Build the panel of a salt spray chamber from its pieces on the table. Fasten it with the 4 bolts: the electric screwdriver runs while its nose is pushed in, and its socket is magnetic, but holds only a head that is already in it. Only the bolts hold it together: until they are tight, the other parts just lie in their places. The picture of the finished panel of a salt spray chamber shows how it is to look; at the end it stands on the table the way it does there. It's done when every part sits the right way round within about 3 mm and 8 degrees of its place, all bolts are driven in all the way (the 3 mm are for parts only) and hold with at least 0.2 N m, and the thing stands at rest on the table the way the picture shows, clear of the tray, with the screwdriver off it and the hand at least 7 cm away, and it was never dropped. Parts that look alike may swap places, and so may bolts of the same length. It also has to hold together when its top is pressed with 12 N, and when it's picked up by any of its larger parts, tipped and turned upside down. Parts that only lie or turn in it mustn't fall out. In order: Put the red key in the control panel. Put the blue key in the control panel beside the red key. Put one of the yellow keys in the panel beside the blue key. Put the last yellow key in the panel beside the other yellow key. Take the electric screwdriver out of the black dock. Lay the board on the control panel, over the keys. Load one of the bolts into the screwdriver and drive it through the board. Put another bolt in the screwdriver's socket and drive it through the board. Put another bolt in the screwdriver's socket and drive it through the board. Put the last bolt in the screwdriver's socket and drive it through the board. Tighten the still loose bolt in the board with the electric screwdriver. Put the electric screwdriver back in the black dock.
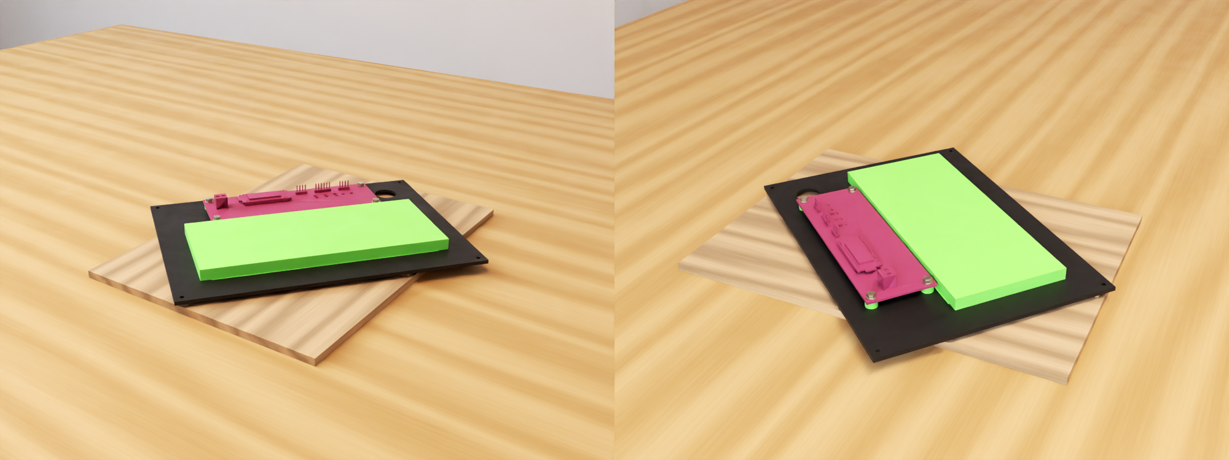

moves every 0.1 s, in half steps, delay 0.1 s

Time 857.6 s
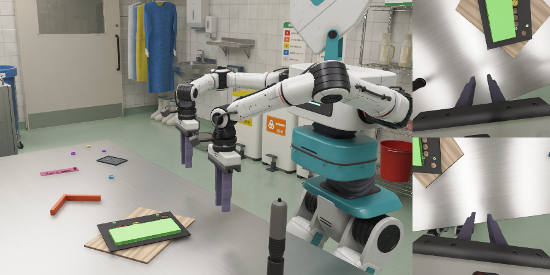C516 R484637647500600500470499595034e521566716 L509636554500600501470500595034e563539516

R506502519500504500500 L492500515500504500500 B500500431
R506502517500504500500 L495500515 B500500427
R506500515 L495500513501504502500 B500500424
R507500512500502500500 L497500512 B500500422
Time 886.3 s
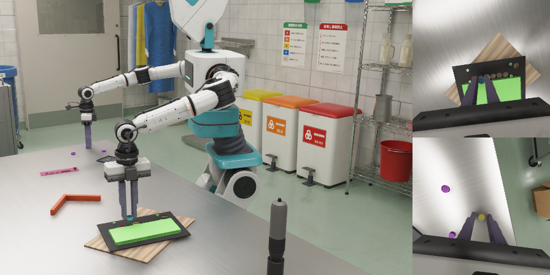C516 R356662774500600501479499598034e420577809 L443651562501600500590499544019e510561586

hold
hold
L500500500
R500496500
R500492502500500500481
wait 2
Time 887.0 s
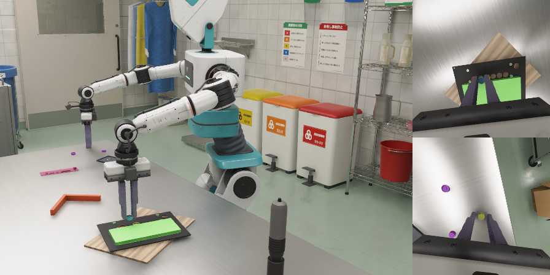C516 R356661774500600501479499598028e420577810 L443651562501600500590499544019e510561586

hold
hold
hold
R500500500500500500494
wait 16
L500502498
L499506496
L499512496
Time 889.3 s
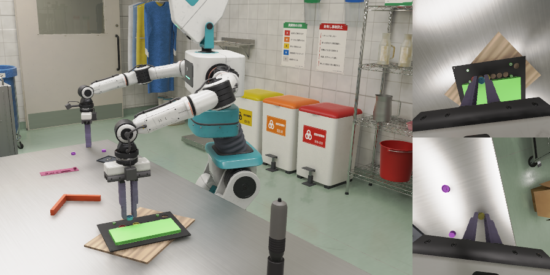C516 R356661774500600501479499598019e420577810 L443652562501600500590499544019e509561586

L499518494
L499520494
L498516498
L500512500
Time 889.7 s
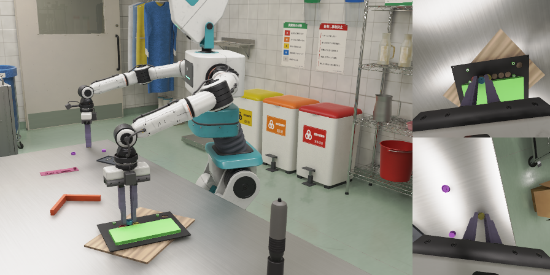C516 R356661774500600501479499598019e420577810 L442656561501600500590499544019e507562587

L500506500
L500504500
hold
L500500500500502500515
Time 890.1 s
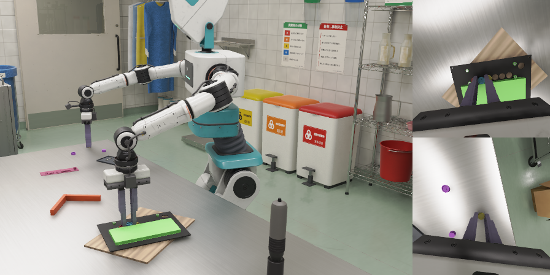C516 R356661774500600501479499598019e420577810 L442657561501600500590499544019e507562587

L500500500500502500507
hold
hold
hold
